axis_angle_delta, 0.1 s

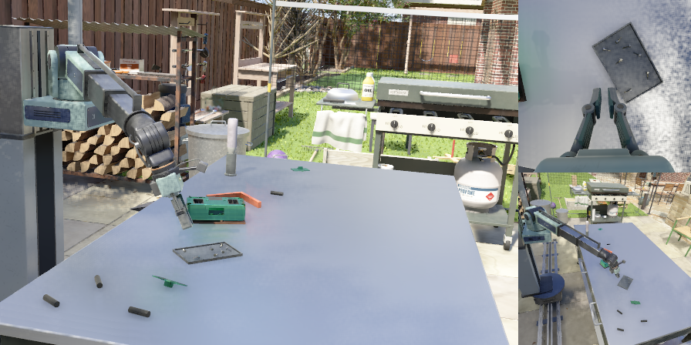R 663 -582 64, 39 8 -92, 25 -97 2, 11. Base. Camera 1145 -2028 555, -20 95 -23, 98 21 5

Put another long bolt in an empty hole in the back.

position: 1.6 -5.1 -0.9; rotation: -0.22 0.97 -0.14 12.9
base: 0.0 0.0 0.0
